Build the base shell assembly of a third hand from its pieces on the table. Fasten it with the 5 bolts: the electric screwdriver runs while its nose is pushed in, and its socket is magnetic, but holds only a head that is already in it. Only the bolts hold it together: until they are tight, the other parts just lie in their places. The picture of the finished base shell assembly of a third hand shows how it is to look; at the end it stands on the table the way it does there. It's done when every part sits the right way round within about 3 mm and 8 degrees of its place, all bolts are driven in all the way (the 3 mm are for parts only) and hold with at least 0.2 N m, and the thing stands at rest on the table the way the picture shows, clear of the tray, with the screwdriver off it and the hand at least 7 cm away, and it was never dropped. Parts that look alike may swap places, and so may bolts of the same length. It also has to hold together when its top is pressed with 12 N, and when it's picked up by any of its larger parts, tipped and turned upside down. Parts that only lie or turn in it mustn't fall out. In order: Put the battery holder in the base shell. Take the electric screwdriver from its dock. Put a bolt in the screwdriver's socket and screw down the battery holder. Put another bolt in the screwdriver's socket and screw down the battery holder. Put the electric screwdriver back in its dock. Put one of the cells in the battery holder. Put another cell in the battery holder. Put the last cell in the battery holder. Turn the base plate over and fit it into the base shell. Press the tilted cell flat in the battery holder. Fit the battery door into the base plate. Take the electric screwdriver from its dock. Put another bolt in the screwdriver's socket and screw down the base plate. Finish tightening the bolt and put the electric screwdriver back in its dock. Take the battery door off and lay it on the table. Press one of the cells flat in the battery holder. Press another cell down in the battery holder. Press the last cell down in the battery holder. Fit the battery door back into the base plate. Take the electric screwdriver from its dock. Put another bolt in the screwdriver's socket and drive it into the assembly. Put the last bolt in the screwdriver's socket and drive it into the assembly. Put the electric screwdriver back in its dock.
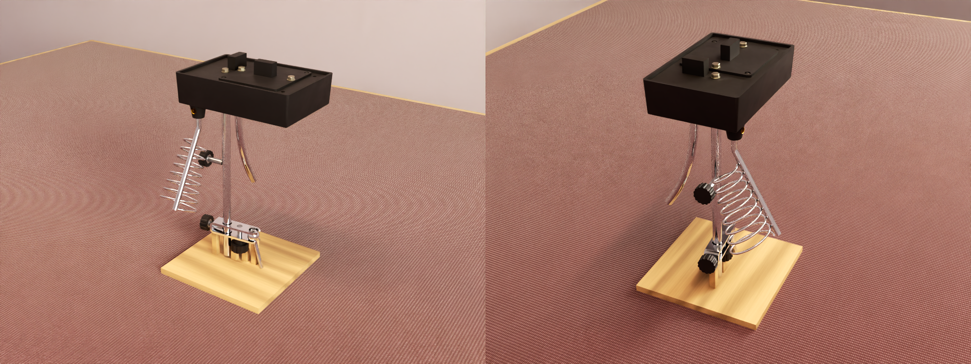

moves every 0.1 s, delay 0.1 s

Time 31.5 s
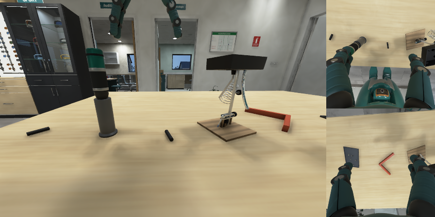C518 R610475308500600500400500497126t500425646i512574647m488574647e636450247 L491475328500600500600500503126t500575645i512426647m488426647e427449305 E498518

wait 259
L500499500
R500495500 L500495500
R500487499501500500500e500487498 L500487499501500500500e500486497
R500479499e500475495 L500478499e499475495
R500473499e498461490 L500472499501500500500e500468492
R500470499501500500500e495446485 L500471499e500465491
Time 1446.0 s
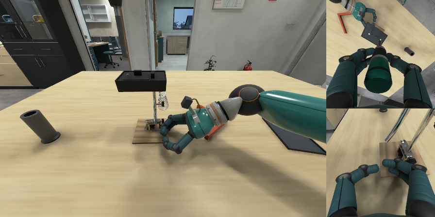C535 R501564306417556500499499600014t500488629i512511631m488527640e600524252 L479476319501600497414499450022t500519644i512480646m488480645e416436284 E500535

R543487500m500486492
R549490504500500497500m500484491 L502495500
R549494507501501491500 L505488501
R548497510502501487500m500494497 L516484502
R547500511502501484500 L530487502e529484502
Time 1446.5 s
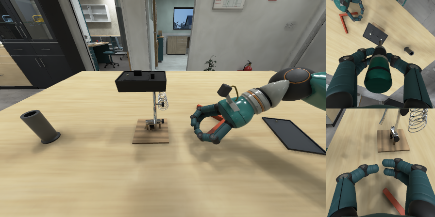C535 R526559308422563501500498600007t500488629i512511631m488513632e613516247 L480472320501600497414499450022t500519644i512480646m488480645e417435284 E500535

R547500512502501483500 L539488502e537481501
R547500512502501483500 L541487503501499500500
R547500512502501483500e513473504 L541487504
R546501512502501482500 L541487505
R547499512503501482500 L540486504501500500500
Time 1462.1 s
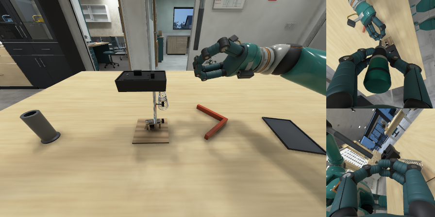C535 R520515321401501490494579562000t500494628i512503630m488503630e600520256 L519473323500600501449501414022t500519644i512480646m488480646e456430285 E500535

hold
Lm500521491
hold
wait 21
L501500499
L502502499500503500500
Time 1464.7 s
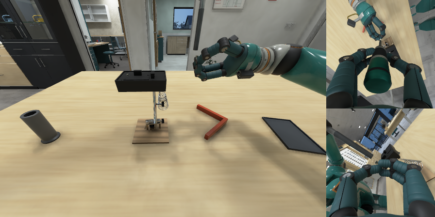C535 R520515321401501490494579562000t500494628i512503630m488503630e600520256 L519473323500600501449501414022t500519644i512480646m488480646e456430285 E500535

L503504498500505500500
L502504499
L501503499
L500502499
L500502500
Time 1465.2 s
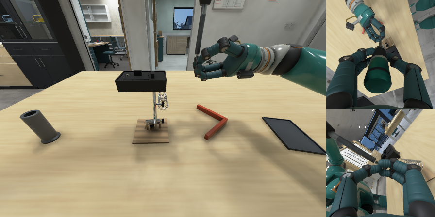C535 R520515321401501490494579561000t500494628i512503630m488503630e600521256 L520475322500600500445501417022t500519644i512480646m488480646e456431285 E500535

hold
hold
L499500501
hold
L500499500
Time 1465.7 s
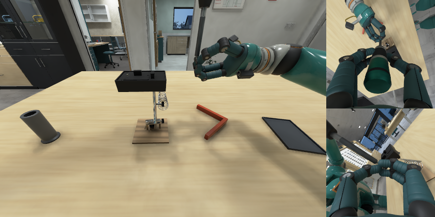C535 R520515321401501490494579562000t500494628i512503630m488503630e600521256 L520476322501600500445501416022t500519644i512480646m488480646e456432285 E500535

L500499499
Li500519493
L501500500
hold
L500500500
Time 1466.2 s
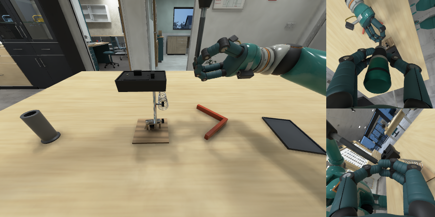C535 R520515321401501490494579562000t500494628i512503630m488503630e600521256 L520476322501600500445501416022t500519644i512480646m488480646e456432285 E500535

L499500500
L499501500
hold
L500499499
L500497499
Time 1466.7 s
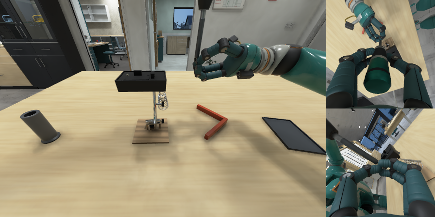C535 R520515321401501490494579561000t500494628i512504630m488503630e600521256 L520477322501600500445501416022t500519644i512480646m488480646e456432286 E500535

L500495500
L500493500
L501492500
L501491500e503493496
L501493500
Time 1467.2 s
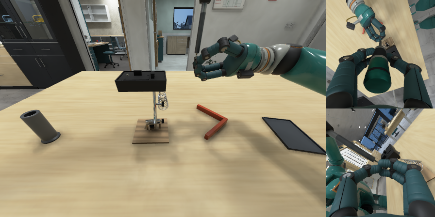C535 R520515321401501490494579562000t500494628i512503630m488503630e600521256 L520474322501600500445501416022t500519644i512480646m488480646e456431285 E500535

L500495500
hold
hold
hold
hold
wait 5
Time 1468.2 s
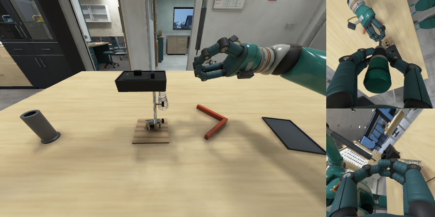C535 R520515321401501490494579562000t500495628i512503630m488503630e600521256 L520473322500600500445501416022t500519644i512480646m488480646e457429284 E500535

hold
hold
hold
hold
hold
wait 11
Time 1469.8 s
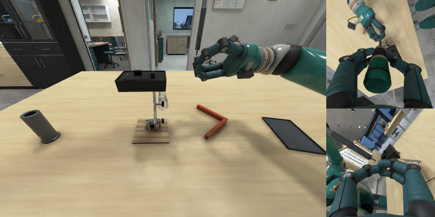C535 R520515321401501490494579562000t500495628i512503630m488503630e600521256 L520473322500600500445501416022t500519644i512480646m488480646e457429284 E500535

hold
hold
hold
hold
hold
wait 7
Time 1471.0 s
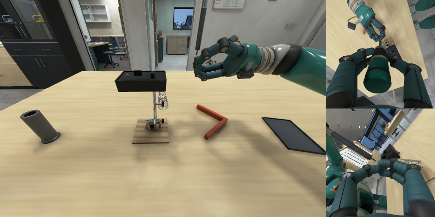C535 R520515321401501490494579562000t500495628i512503630m488503630e600521256 L520473322500600500445501416022t500519644i512480646m488480646e457429284 E500535

hold
hold
hold
Lt500476489
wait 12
R504507499502500500500 L493498499500503500500
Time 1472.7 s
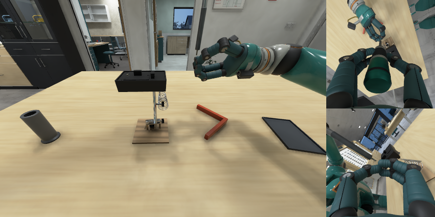C535 R520515321401501490494579562000t500495628i512503630m488503630e600521256 L520473322500600500445501416022t500519644i512480646m488480646e457429284 E500535

R509517498504500498500 L482497498500508500500
R507527494511498494500t500500499i500501500m500500499 L468499496500514500500
R501534489520496489500t500497500i500504500m500504500 L457503494500519499500
R496538485525495486500t500494501i500507501m500507501 L451506494500521499500e447504501
R494538484526495486500i500507501m500507501 L451507495499522500500
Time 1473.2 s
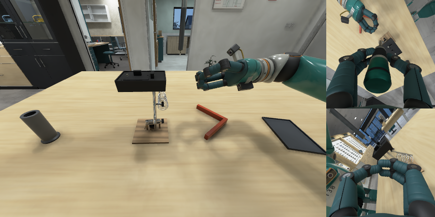C535 R522524319401508489497571571000t500494628i512503630m488504630e601522254 L510473321501600501433501426022t500519644i512480646m488480646e442430286 E500535

R495537485527494486500t500496501 L463510496499517500500
R496540484526494485500 L478518498499510501500
R494537485526495486500 L491513499
R491537485525495486500 L497505499500501500500
R483533487520496489500
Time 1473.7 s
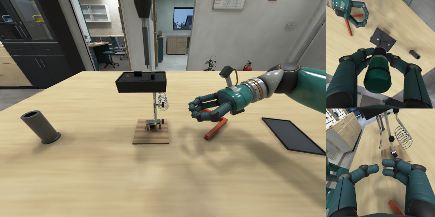C535 R520547311409540491502528596005t500488629i512511631m488511631e604525247 L491480319501600500414501449022t500519644i512480646m488480646e425435286 E500535

R474527490514498493500 L500498500500500500500
R468520494508499496500
R466513498
R470511500 L500499500
R478512500
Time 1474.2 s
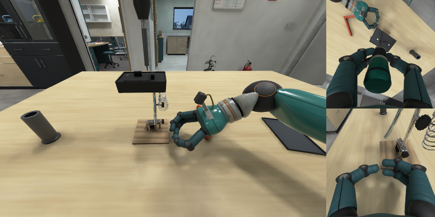C535 R505562306416554499499499600006t500488629i512511631m488511631e598530245 L491481319501600500414501449022t500519644i512480646m488480646e424435286 E500535

R488509500
hold
hold
R500500499
hold
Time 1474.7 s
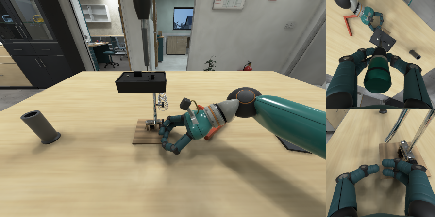C535 R499566306416554499499500600006t500488629i512511631m488511631e593532247 L490481319501600500414501449022t500519644i512480646m488480646e424435286 E500535

R500500500
hold
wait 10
R500503500
R500506500
R500507499
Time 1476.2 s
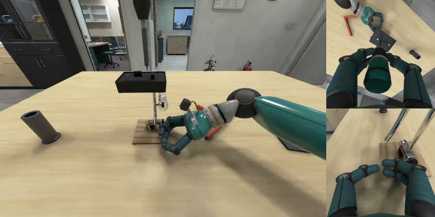C535 R499567306416554499499500600006t500488629i512511631m488511631e593532246 L490481319501600500414501449022t500519644i512480646m488480646e424435286 E500535

R500508499
R501510499
R501511498
R502511498m500502503
Rm500503504
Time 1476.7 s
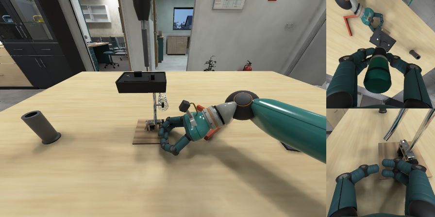C535 R498568307416554500499498600005t500488629i512511631m488509628e592532246 L490481319501600500414501449022t500519644i512480646m488480646e424435286 E500535

Rm500503505
Rm500504505
Rm500504506
R502512497m500505506
R502513497m500505507
Rm500506507
hold
Rm500507508
hold
Rm500508509
hold
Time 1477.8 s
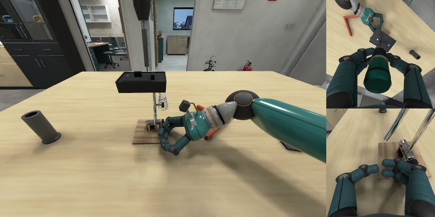C535 R499567307416554501499498600005t500488629i512511631m488509629e592532247 L490481319501600500414501449022t500519644i512480646m488480646e424435286 E500535

Rm500509509
hold
Rm500510509
R501513497m500511509
hold
Rm500512509
hold
Rm500512510
R501513498m500513510
hold
Rm500514510
hold
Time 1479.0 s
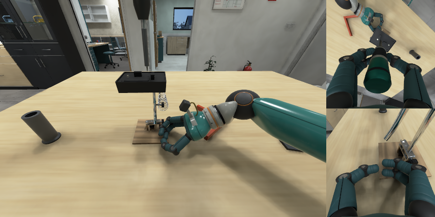C535 R499567307416554500499498600005t500488629i512511631m488509630e592532247 L490481319501600500414501449022t500519644i512480646m488480646e424435286 E500535

hold
Rm500515510
hold
Rm500516510
hold
Rm500517511
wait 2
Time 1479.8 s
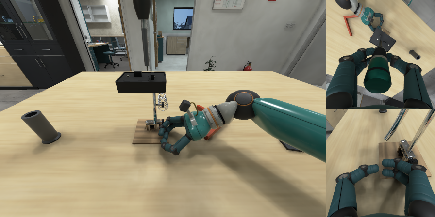C535 R499567307416554500499498600005t500488629i512511631m488510630e592532247 L490481319501600500414501449022t500519644i512480646m488480646e424435286 E500535

Rm500517511
Rm500518511
hold
hold
Rm500519511
hold
hold
hold
Rm500520511
hold
hold
Rm500520511
hold
Rm500521511
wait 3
Rm500521511
hold
hold
Rm500522511
hold
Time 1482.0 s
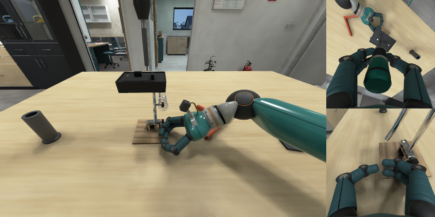C535 R499567307416554500499498600006t500488629i512511631m488511630e592532247 L490481319501600500414501449022t500519644i512480646m488480646e424435286 E500535

hold
hold
hold
hold
hold
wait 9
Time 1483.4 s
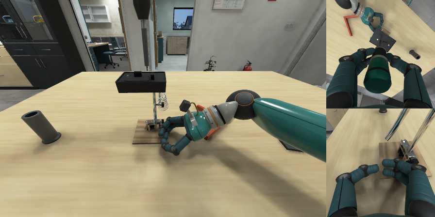C535 R499567306416554500499498600006t500488629i512511631m488511630e592532247 L490481319501600500414501449022t500519644i512480646m488480646e424435286 E500535

Lm500522491
hold
hold
hold
hold
hold
Rm500522511
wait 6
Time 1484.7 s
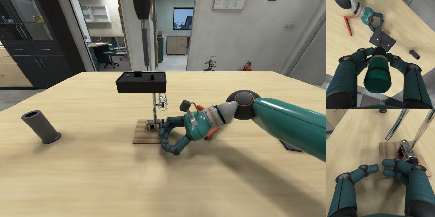C535 R499567306416554500499498600006t500488629i512511631m488511630e592532247 L490481319501600500414501449022t500519644i512480646m488480646e424435286 E500535

hold
hold
hold
hold
hold
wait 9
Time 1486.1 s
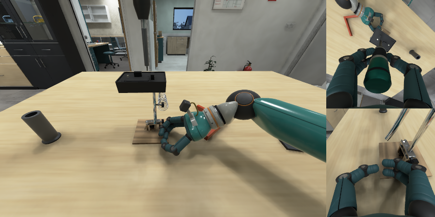C535 R499567306416554500499498600006t500488629i512511631m488511630e592532247 L490481319501600500414501449022t500519644i512480646m488480646e424435286 E500535

hold
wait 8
L500502501
L501506501
L501507501
L501505502
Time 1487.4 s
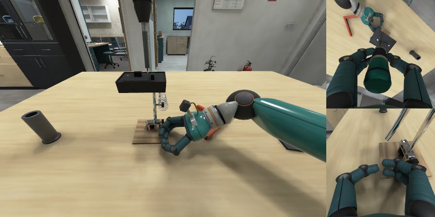C535 R499567306416554500499498600006t500488629i512511631m488511630e592532247 L491482319501600500414501449022t500519644i512480646m488480646e424436286 E500535

L500502502
L499501502
hold
hold
hold
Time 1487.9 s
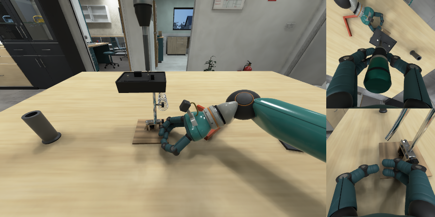C535 R499567306416554500499498600006t500488629i512511631m488511630e592532247 L491483319501600500414501449022t500519644i512480646m488480646e424437287 E500535

hold
hold
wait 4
Lm500522490
hold
hold
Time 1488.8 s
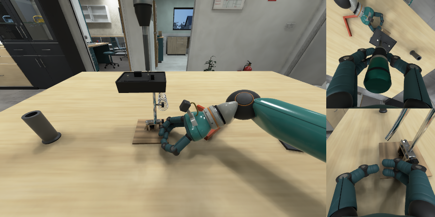C535 R499567306416554500499498600006t500488629i512511631m488511630e592532247 L491483319501600500414501449022t500519644i512480646m488480646e424437287 E500535

hold
hold
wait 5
L500501501
hold
L500502502
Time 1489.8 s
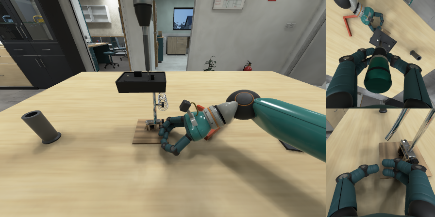C535 R499567306416554500499498600006t500488629i512511631m488511630e592532247 L491483319501600500414501449022t500519644i512480646m488480646e424437287 E500535

L499502502
L499502501
L499502501
L500502501
L500502501
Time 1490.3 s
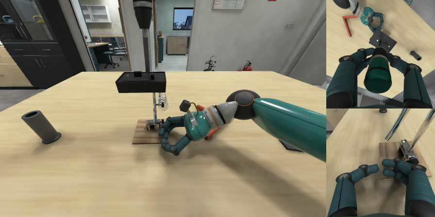C535 R499567306416554500499498600006t500488629i512511631m488511630e592532247 L491484319501600500414501449022t500519644i512480646m488480646e424437287 E500535

hold
hold
hold
hold
Le500518506
hold
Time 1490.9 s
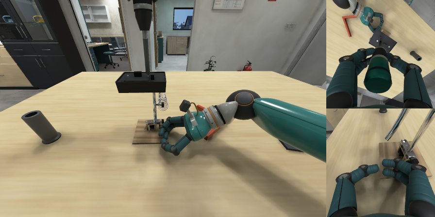C535 R499567306416554500499498600006t500488629i512511631m488511630e592532247 L491485318501600500414501449022t500519644i512480646m488480646e424437287 E500535

hold
hold
R500513500
Lm500521491
hold
hold
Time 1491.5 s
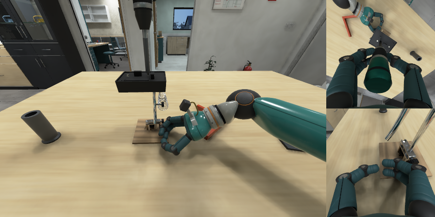C535 R499567306416554500499499600006t500488629i512511631m488511630e593532247 L491484318501600500414501449022t500519644i512480646m488480646e424442288 E500535

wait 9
Rm500521511 L499501502
L499502502
L500502502
L500502502
L500503502
hold
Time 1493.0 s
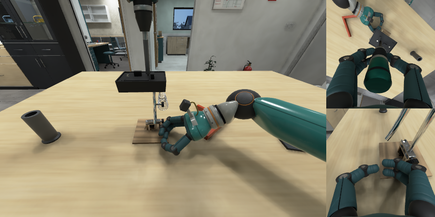C535 R499567306416554500499499600006t500488629i512511631m488511630e593532247 L491485319501600500414501449022t500519644i512480646m488480646e424442288 E500535

L499502502
hold
hold
hold
Le501514504
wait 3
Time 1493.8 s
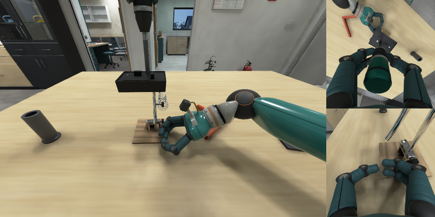C535 R499567306416554500499499600006t500488629i512511631m488511630e593532247 L491486319501600500414501449022t500519644i512480646m488480645e424446289 E500535

hold
hold
L500502502
Rm500520511
hold
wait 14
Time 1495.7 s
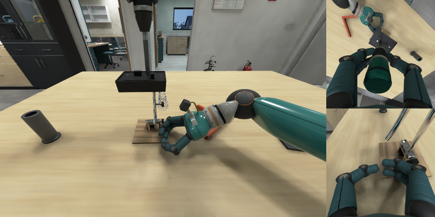C535 R499567307416554500499498600006t500488629i512511631m488511630e593532247 L491485319501600500414501449022t500519644i512480646m488480645e424446289 E500535

hold
hold
hold
hold
hold
hold
hold
hold
hold
Rm500519511
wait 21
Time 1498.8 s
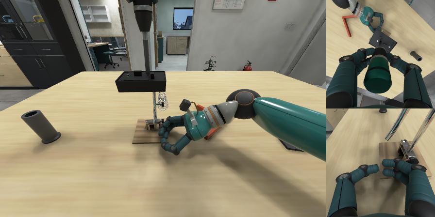C535 R499567307416554500499498600006t500488629i512511631m488511630e593532247 L491485319501600500414501449022t500519644i512480646m488480645e424446289 E500535

hold
hold
hold
hold
L499503502
L499504502
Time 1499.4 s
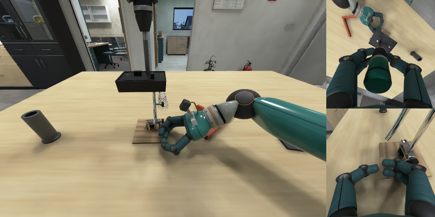C535 R499567307416554500499498600006t500488629i512511631m488511630e593532247 L491485319501600500414501449022t500519644i512480646m488480645e424446289 E500535

L499505502
L499506502
L500506502
L500506502
hold
